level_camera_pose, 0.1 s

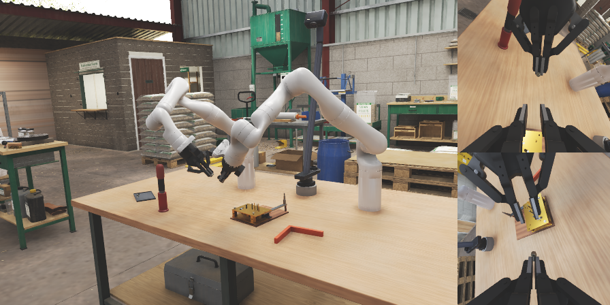R -105 347 1503, 66 75 -5, -70 58 -42, 3. L -35 352 1428, -28 64 71, 55 -50 67, 20. Camera 1297, -1 18 98, 100 5 0
R474587626566575495430558458003 L491588607472564571555450567020

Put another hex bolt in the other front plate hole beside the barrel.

R479593622570572495442553438000
